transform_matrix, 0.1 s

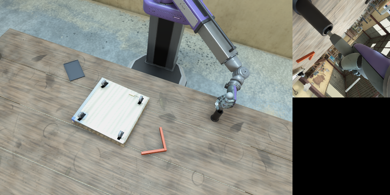R 620 462 179, 63 -77 -5, 75 63 -19, 0, tips 35 65 101, 18 32 75, 6 29 74, -8 26 68, -20 27 69. Base. Camera 1275 283 1107, -51 -14 -85, -35 94 5
matrix: -0.176 0.753 0.635 0.620 -0.084 0.631 -0.771 0.462 -0.981 -0.189 -0.048 0.179; gripper: 0.000; thumb: 0.035 0.065 0.101; index: 0.018 0.032 0.075; middle: 0.006 0.029 0.074; ring: -0.008 0.026 0.068; little: -0.020 0.027 0.069
base: 0.000 0.000 0.000

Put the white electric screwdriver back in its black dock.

matrix: -0.182 0.751 0.635 0.619 -0.077 0.633 -0.771 0.462 -0.980 -0.190 -0.057 0.165; thumb: 0.034 0.067 0.101; index: 0.019 0.032 0.073; middle: 0.005 0.029 0.074; ring: -0.009 0.029 0.053; little: -0.017 0.027 0.051
